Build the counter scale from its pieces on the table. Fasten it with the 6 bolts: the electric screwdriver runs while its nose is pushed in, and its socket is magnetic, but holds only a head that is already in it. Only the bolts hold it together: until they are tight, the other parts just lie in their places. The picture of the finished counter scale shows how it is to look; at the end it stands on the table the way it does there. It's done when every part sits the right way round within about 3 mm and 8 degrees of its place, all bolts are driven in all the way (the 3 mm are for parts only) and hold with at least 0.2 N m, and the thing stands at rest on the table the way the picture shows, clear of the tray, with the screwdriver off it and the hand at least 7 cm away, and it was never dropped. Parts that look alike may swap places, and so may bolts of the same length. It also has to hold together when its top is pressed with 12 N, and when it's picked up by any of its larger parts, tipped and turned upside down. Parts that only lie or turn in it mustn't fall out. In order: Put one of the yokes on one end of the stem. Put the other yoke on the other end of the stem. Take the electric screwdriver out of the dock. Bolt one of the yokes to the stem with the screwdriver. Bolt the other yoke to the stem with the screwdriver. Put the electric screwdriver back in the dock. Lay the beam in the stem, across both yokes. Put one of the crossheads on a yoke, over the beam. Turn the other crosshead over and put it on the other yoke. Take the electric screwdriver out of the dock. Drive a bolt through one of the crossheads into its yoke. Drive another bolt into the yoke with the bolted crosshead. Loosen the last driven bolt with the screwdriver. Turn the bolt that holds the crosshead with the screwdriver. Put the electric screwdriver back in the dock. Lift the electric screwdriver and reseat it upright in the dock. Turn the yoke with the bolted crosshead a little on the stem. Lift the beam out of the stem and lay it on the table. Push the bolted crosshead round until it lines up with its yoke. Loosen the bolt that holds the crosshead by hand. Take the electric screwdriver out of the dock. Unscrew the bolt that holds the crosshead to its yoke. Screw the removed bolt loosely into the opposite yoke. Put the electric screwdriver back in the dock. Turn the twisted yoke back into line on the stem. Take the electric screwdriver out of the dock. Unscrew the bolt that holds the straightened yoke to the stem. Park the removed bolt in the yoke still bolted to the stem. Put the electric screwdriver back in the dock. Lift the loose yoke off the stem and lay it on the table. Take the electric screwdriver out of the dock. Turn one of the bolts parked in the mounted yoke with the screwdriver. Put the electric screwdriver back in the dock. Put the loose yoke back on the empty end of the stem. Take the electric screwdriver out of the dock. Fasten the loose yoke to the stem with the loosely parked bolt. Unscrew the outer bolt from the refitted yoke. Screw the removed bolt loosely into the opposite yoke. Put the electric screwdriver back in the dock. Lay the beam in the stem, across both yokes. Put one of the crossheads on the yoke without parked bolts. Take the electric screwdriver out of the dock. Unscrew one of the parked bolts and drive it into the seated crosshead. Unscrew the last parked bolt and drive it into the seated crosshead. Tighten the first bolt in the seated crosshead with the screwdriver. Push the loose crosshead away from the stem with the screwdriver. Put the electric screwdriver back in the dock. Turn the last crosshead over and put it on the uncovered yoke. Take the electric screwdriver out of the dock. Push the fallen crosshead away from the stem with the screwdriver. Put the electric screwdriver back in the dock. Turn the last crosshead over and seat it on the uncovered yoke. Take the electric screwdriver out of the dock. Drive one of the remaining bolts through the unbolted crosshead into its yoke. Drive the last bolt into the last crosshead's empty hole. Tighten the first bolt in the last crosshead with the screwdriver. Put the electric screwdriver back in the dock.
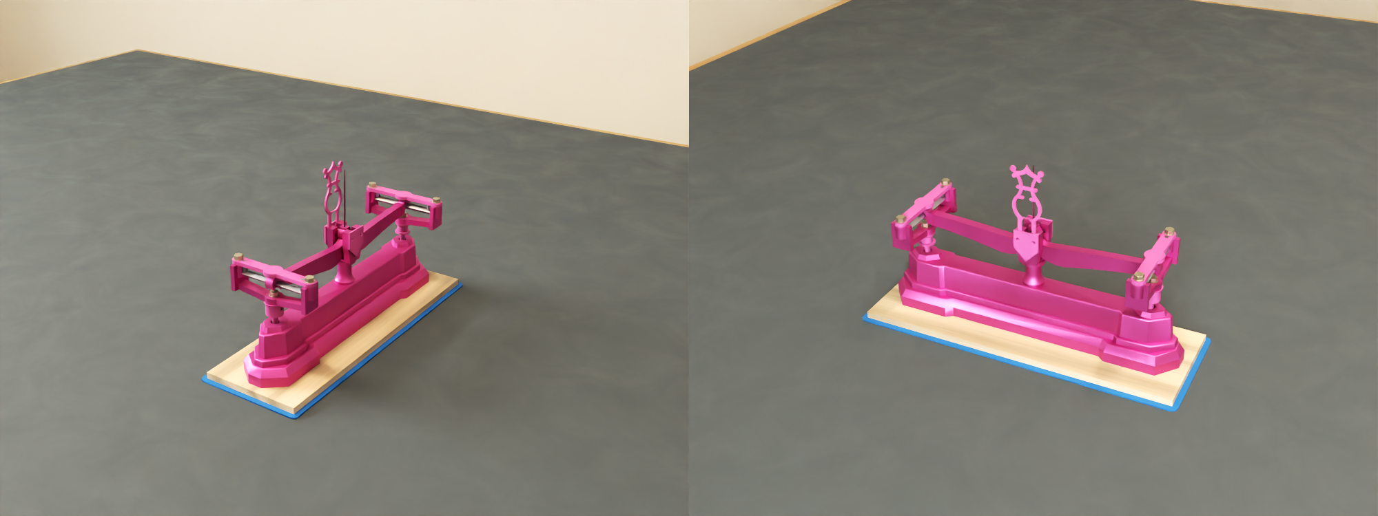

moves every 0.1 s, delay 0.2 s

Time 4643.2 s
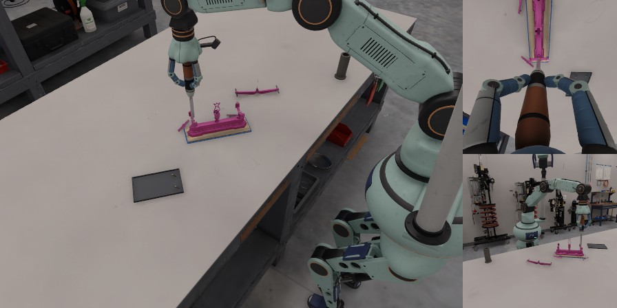C546 R464657471499600501476500403022t500475645i515507644m485507644e546583439

Rt501530483
Rt501530484
Rt501530484
Rt501530483
Rt501530483
Rt501530483
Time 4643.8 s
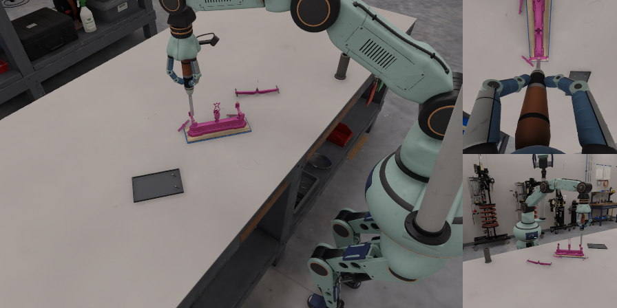C546 R464656471500600501476500403022t500475645i515507644m485507644e545584439

R500499500t501530484
Rt501530484
Rt501530483
Rt501530483
Rt501530483
Rt501530483
Rt501530484
Rt501530484
Rt501530483
Rt501530483
Rt501530483
Rt501530483
Rt501530484
Rt501530484
Rt501530483
Rt501530483
Rt501530483
Rt501530483
Rt501530483
Rt501530484
Rt501530484
Rt501530483
Rt501530483
Rt501530483
Rt501530483
Rt501530483
Rt501530483
Rt501530483
Rt501530483
Rt501530483
Rt501530483
R498499503t501530483
R495498506t501530483
R490498509t501530483
R488499510t501530484
R489502510t501530484
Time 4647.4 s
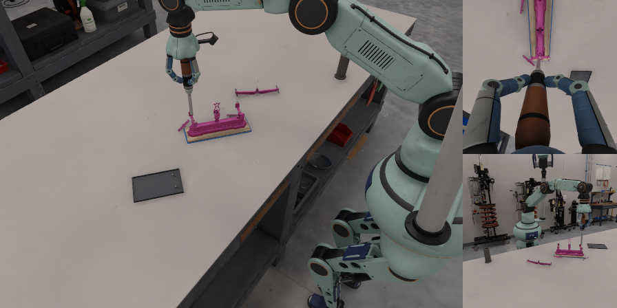C546 R462656472500600500476500403022t500475645i515507644m485507644e542590440

R492504508t501530483
R496507505t501530483
R499507502t501530483
R500505500501500500500t501530483
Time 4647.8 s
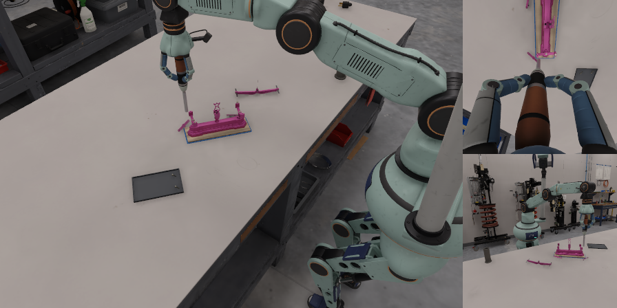C546 R458657476500600500476500403022t500475645i515507644m485507644e538601442

R501501500t501530483m522484483
Rt501530483
R502499500t501530484
R502499500t501530484
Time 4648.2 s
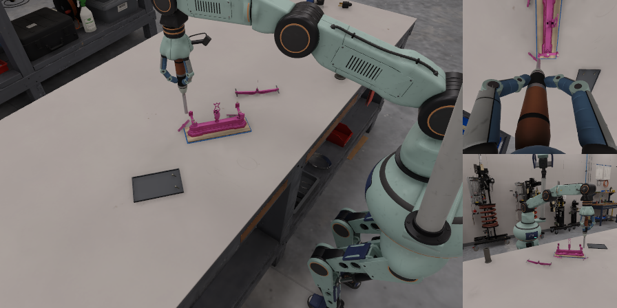C546 R458659476500600501476501403022t500475645i515507644m485507644e538602442

R502499501t501530484m522485483
R501499501t501530483
R501499500t501530483
R501499500t501530483
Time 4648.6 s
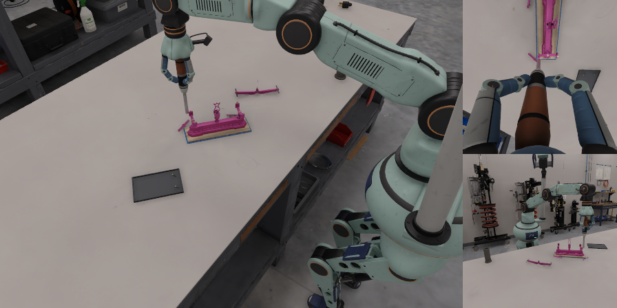C546 R459659477500600501476501403022t500475645i515507644m485507644e539600442

Rt501530483
Rt501530483
R500499500t501530483
Rt501530483
